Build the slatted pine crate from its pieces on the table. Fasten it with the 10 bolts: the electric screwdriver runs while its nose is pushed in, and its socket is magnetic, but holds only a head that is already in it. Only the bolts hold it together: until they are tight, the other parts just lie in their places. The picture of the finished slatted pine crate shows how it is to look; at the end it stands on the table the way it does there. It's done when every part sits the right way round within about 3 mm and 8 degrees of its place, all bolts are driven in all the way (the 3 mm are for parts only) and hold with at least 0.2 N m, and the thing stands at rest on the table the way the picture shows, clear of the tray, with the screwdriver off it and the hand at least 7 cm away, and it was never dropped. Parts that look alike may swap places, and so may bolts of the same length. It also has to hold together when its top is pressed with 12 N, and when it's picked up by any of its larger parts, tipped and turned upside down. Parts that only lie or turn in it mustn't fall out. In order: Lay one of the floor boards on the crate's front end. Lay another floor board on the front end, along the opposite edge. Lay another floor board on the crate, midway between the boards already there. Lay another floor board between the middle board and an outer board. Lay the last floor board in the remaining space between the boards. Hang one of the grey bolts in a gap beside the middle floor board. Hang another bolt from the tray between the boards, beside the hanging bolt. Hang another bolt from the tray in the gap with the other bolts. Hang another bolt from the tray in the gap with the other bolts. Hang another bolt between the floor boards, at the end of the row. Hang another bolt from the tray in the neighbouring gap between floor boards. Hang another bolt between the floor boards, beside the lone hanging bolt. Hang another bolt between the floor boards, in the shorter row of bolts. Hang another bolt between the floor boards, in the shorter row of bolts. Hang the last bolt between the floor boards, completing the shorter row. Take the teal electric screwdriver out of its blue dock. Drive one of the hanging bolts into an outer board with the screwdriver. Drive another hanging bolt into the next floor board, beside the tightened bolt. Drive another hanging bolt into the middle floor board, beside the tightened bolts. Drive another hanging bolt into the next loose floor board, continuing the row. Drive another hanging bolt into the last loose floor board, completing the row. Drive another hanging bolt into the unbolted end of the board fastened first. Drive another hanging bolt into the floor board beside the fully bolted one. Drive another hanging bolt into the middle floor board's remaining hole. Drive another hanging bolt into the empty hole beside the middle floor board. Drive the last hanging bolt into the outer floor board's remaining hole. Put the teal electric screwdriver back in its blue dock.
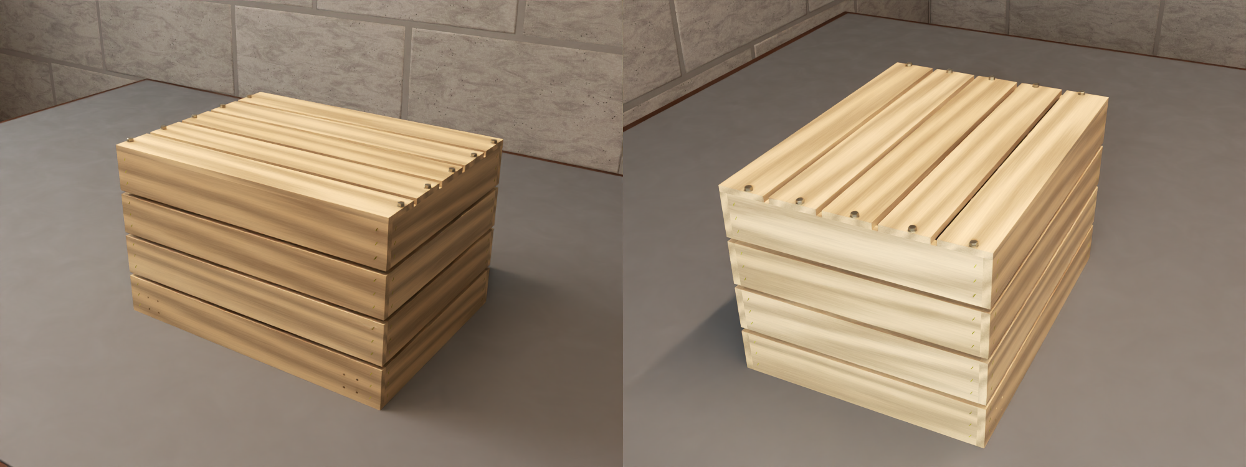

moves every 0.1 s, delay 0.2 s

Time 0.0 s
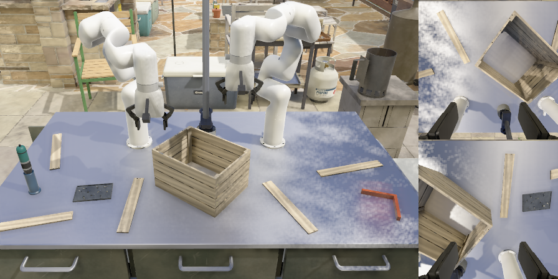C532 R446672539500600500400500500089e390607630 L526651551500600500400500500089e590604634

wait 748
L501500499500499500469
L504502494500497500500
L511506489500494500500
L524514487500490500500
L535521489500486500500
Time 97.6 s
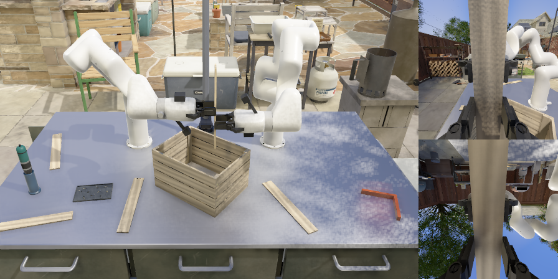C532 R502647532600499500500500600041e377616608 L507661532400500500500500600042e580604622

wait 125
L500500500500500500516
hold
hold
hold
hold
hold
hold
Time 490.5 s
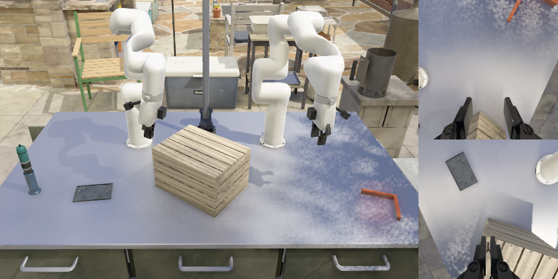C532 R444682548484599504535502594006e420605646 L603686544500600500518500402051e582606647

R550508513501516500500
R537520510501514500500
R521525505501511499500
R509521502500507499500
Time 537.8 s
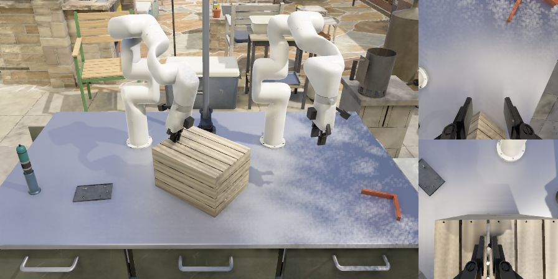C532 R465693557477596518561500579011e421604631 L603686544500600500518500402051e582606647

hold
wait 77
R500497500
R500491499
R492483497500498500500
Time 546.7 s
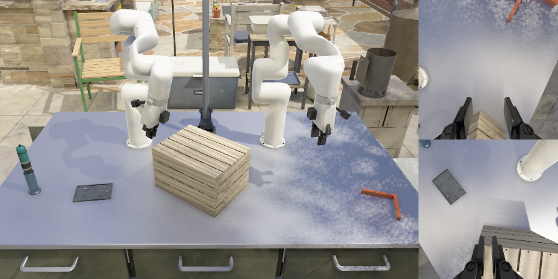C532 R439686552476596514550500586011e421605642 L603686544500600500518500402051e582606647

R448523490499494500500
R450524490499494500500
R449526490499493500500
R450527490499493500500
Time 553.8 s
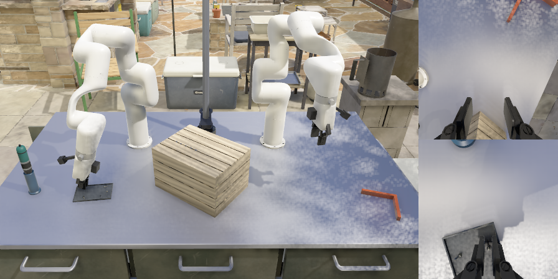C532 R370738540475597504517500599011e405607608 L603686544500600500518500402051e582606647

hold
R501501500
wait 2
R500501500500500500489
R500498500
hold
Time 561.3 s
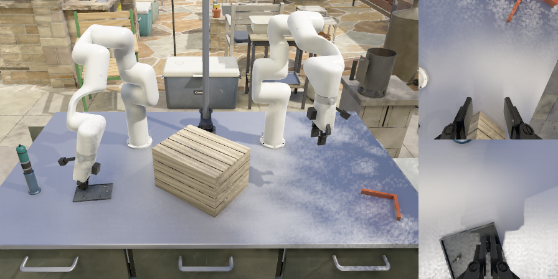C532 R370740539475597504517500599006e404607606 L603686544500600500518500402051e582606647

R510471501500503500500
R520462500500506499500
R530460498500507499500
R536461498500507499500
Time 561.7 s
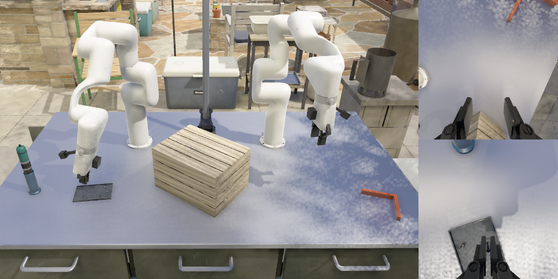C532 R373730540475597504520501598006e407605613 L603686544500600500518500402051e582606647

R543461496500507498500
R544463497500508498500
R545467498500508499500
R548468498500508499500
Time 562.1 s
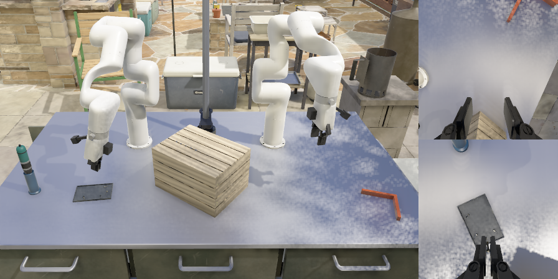C532 R390713538477597505530502595006e414603627 L603686544500600500518500402051e582606647

R548472500501508498500
R551472500500507498500
R552475498500507499500
R553476496500508499500
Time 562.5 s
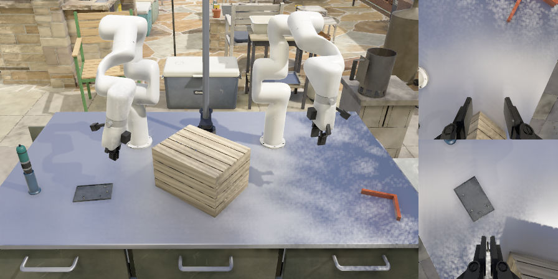C532 R410700538480598507541502591006e417604634 L603686544500600500518500402051e582606647

R553477496501508498500
R554477495500508498500
R556481495500508499500
R558483496500507499500
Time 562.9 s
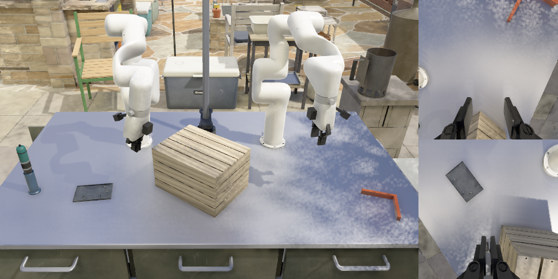C532 R432690536483598509551502586006e418604632 L603686544500600500518500402051e582606647

R556487498501507499500
R554490498500508499500
R554496499500508499500
R551503499500507499500
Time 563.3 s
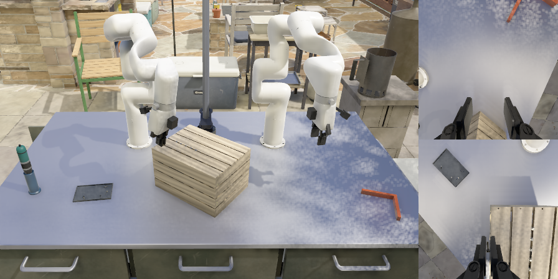C532 R457683535485598510561501579006e419604624 L603686544500600500518500402051e582606647

R539515499500506499500
R525522500500505499500
R512519499
R504512499
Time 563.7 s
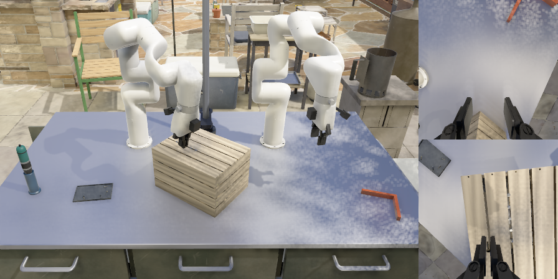C532 R476686534487598512569500572006e421606612 L603686544500600500517500402051e582606647

hold
hold
hold
R499500499
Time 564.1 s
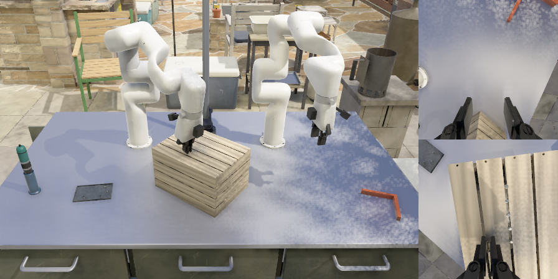C532 R478691534487598512570500572006e422607609 L603686544500600500518500402051e582606647

hold
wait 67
R500501500
R499505500
R498508500
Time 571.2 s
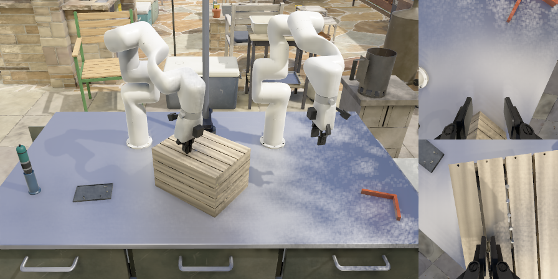C532 R478690534488598512570500572006e422607609 L603686544500600500518500402051e582606647

R498507499
R499503498
R500502498
R500501498500500500515
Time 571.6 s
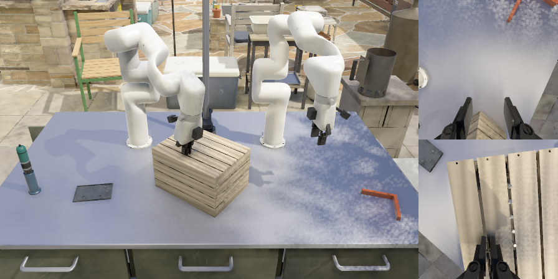C532 R478693534488598512570500572006e422607608 L603686544500600500518500402051e582606647

R500500499500500500505
hold
hold
hold
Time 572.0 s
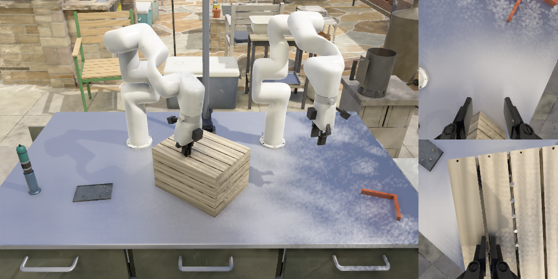C532 R478693533488598512570500572006e422607607 L603686544500600500518500402051e582606647

hold
hold
hold
hold
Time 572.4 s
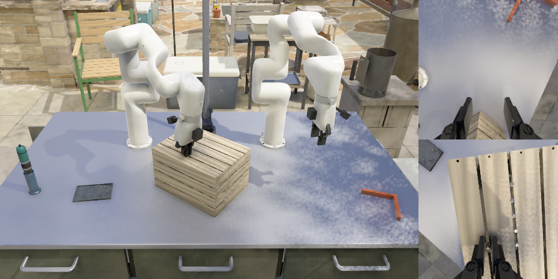C532 R478693533488598512570500572011e422607608 L603686544500600500518500402051e582606647

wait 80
R500499500
R500494500
R499487499500501500503
R490476500500509498500
R478471503500517497500
R462476503500522496496
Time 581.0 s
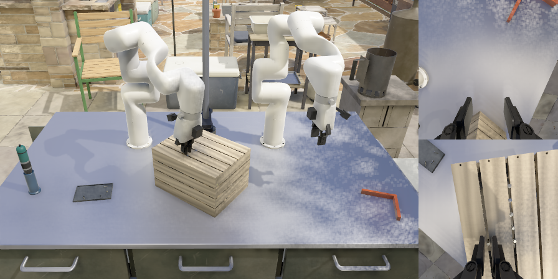C532 R477689533488599512571500570014e422607608 L603686544500600500517500402051e582606647

R453489505501524496500
R444500503502526496500
R447507505503524496500
R445512504504525497500e500499517
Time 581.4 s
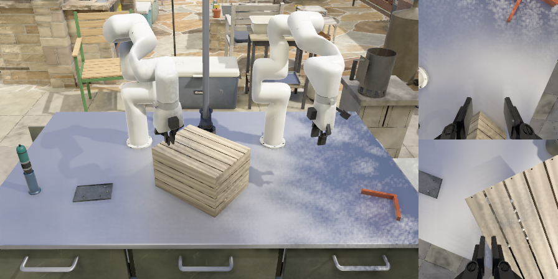C532 R460681535498599514590495543010e419604621 L604686544500600500518500402051e582606647

R446514504504525497500
R449518506505524497500
R446522507505525497500
R450526507506524498500
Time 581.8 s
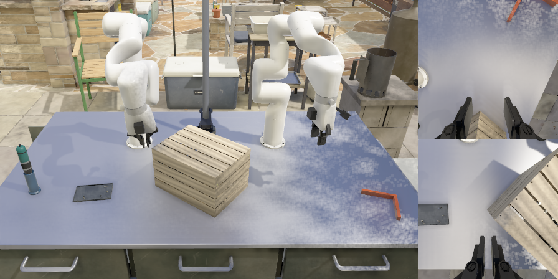C532 R437687537510598518599489506010e418603629 L603686544500600500517500402051e582606647

R454528506506523498500
R454532506508524498500
R457532504508524499500
R459536504508523499500
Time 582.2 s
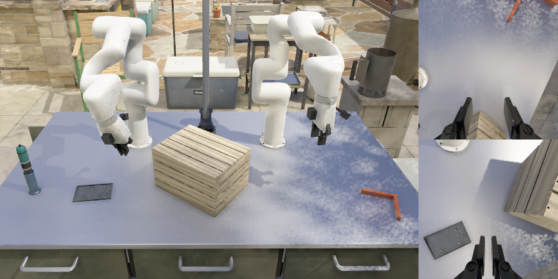C532 R415699540521595522594486469010e416603627 L603686544500600500518500402051e582606647

R463539503508523499500
R468544503510523499500
R474546503510522499500
R484545504509520500500
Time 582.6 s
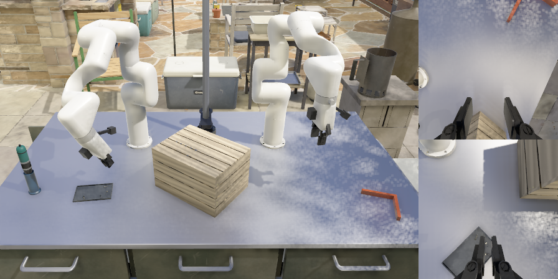C532 R398715542532591525577491436010e409605616 L603686544500600500518500402051e582606647

R493538502507515500500
R498526500504508500500
R498514499
R500504498
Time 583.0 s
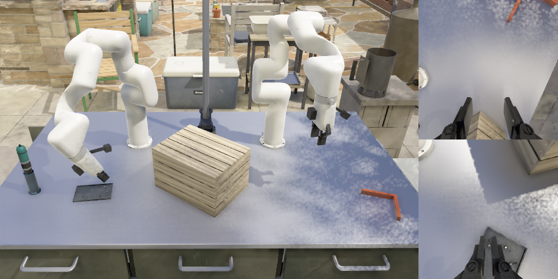C532 R392733543540587528557500418010e400609602 L603686544500600500518500402051e582606647

hold
hold
hold
R501500500
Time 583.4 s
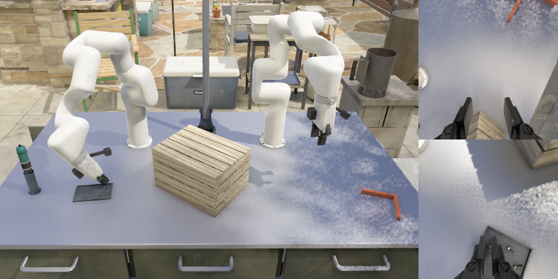C532 R391735543540588527556500417010e399611600 L603686544500600500518500402051e582606647

hold
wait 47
R500502500
R501506500
R501508500
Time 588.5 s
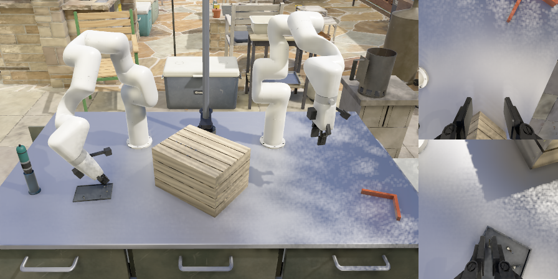C532 R392735543540588527557500418010e399611600 L603686544500600500518500402051e582606647

R501508500
R501506499
R501505500
R501503500
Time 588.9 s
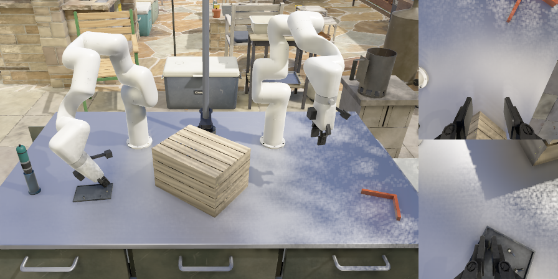C532 R392738542540588527557500418010e398612598 L603686544500600500518500402051e582606647

R500502500
hold
R501501499500500500490
hold
hold
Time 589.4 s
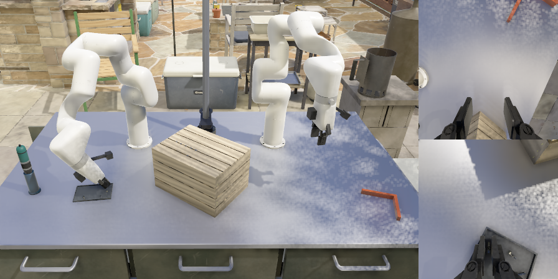C532 R392739542540588527557500418010e398612597 L603686544500600500518500402051e582606647

hold
hold
hold
hold
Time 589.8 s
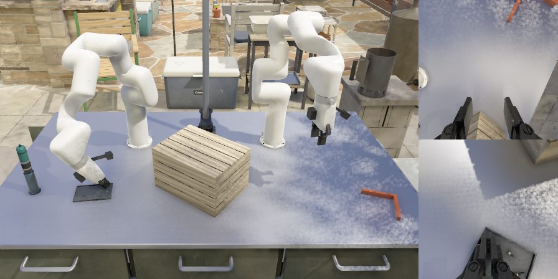C532 R392739542540588527556500417006e398612597 L603686544500600500518500402051e582606647

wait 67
R500498500
R500491500
R504480500498496501500
R513469500494487501500
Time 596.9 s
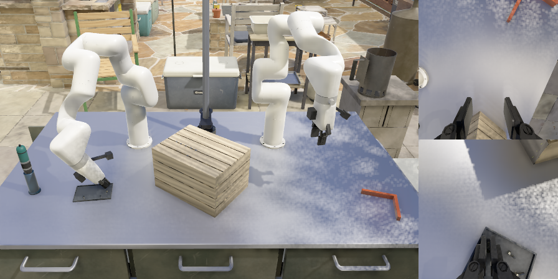C532 R392739542540588527557500418006e398612597 L603686544500600500518500402051e582606647

R525462500491479501500
R531460499490476502500
R536461499491474502500
R538462498492473502500
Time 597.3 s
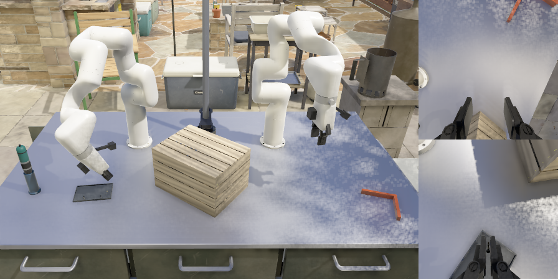C532 R398727542534590526570494429006e404607607 L603686544500600500518500402051e582606647

R537464499493474502500
R539462497493473502500
R539463496494474503500
R541465497496474503500
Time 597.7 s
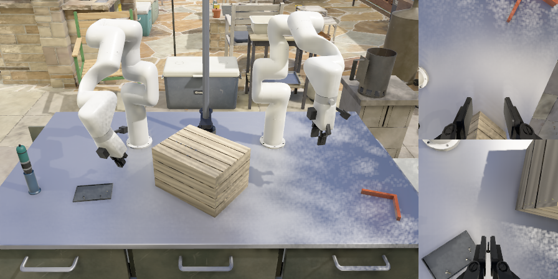C532 R414710542521595524592490463006e414604621 L603686544500600500518500402051e582606647

R542466496496473503500
R542468496497473503500
R545468496498472503500
R544469496500473504500
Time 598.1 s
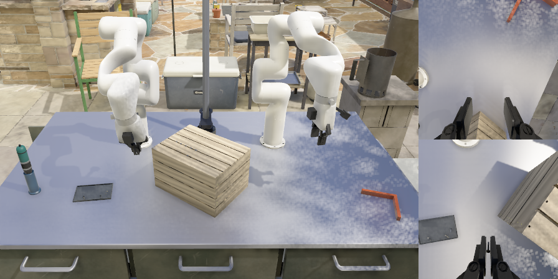C532 R431695540506597522600493503006e417603628 L603686544500600500518500402051e582606647

R547471496501473504500
R548475496501473504500
R549488497502473504500
R549502495503473504500
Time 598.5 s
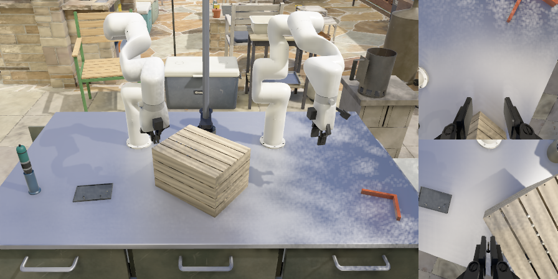C532 R451681538492598520590498543006e419604624 L603686544500600500518500402051e582606647

R537519496504475504500
R518530498503479503500
R507528499502486502500
R501520501501494501500
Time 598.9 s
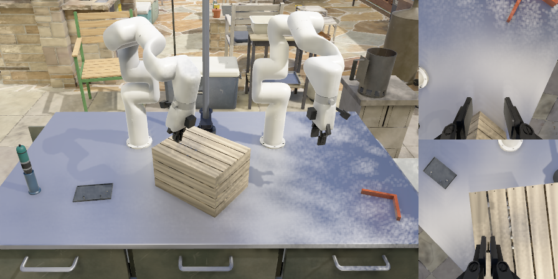C532 R471681536478596519566500575006e421606609 L603686544500600500517500402051e582606647

R500509500
hold
hold
hold
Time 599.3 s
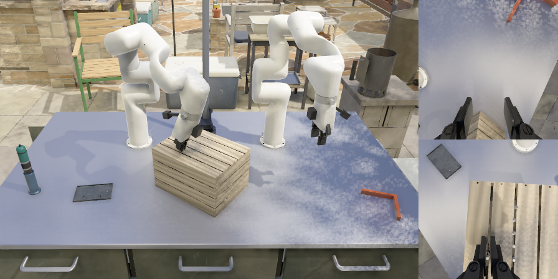C532 R473690536474595517556500583006e422608605 L604686544500600500518500402051e582606647

hold
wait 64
R500502501
R499504501
R499505500
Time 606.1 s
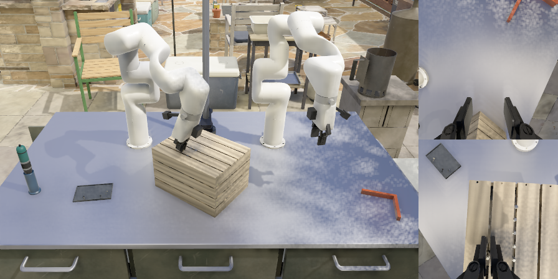C532 R473690536475595517556500583006e422608605 L603686544500600500518500402051e582606647

R500505500
R500505500
R500503500
R500502500
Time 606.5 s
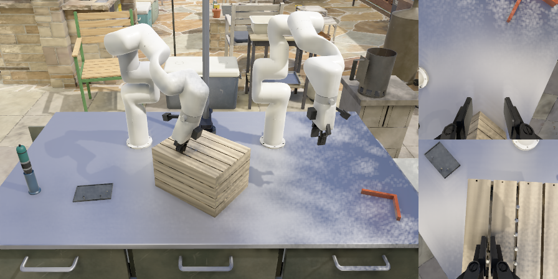C532 R472692536475595518556500583006e422608605 L603686544500600500518500402051e582606647

R500502501500500500514
R500501500500500500505
hold
hold
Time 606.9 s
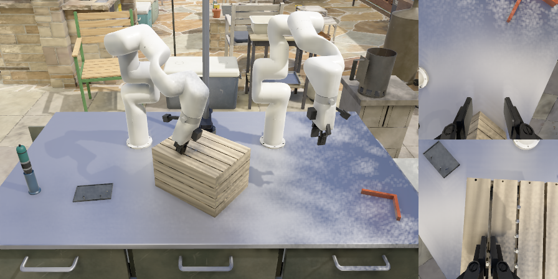C532 R472693536474595517556500583006e422608605 L603686544500600500518500402051e582606647

hold
hold
hold
hold
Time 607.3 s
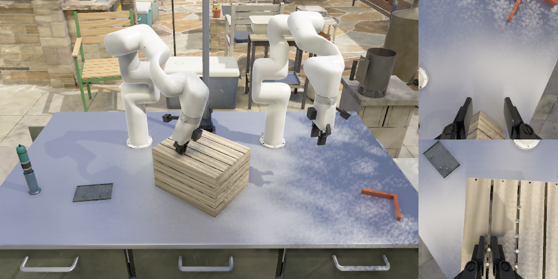C532 R472693536475595517556500583011e422608605 L603686544500600500518500402051e582606647

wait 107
R500499500
R500493500
R499487500499501500500
R494481499495510500500
R486480498492521501500
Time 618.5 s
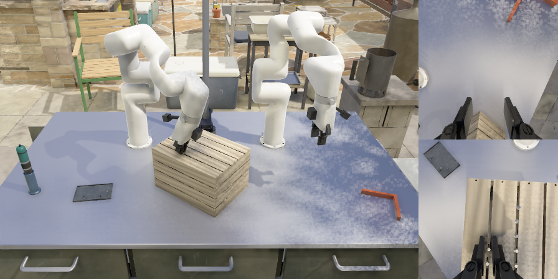C532 R472692536474595518556500583011e422608605 L603686544500600500518500402051e582606647

R476483496489529501500
R470491496489531500500
R465499495489531499500
R464503495489531499500
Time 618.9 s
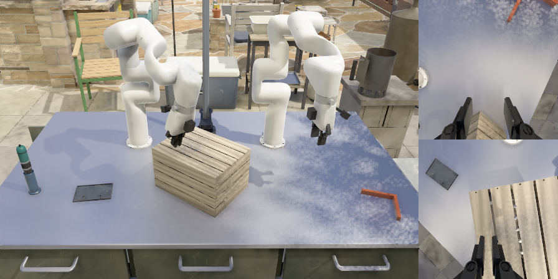C532 R467684536478597513576509564011e421605614 L603686544500600500518500402051e582606647

R463506495490532499500
R463508495490532498500
R462510496490532497500e503500524
R464510496491531497500
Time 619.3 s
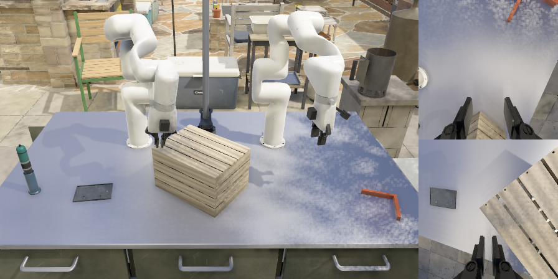C532 R451685533484598506597515519011e419604625 L603686544500600500518500402051e582606647

R464510496492532496500
R464511496492532496500
R466512496492531495500
R465515497493532495500
